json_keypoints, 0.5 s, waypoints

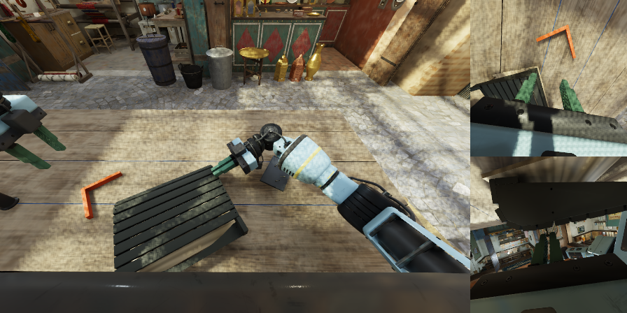R 479 60 123, -45 85 -29, -88 -47 0, 6. L 434 438 256, 0 0 -100, 100 6 0, 46. Base. Head 0 50. Camera 194 0 537, 64 0 -77, 0 -100 0
{"right": {"points": [532.7, -41.1, 158.1, 490.7, 66.4, 122.8, 467.5, 54.2, 122.8]}, "left": {"points": [433.2, 437.5, 376.3, 466.5, 439.5, 256.5, 400.9, 435.6, 256.2]}, "base": [0.0, 0.0, 0.000], "head": [0.002, 0.874]}

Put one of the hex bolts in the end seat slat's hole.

{"right": {"points": [534.5, -46.4, 145.9, 488.5, 62.2, 121.7, 470.9, 52.9, 121.7]}, "head": [0.000, 0.874]}
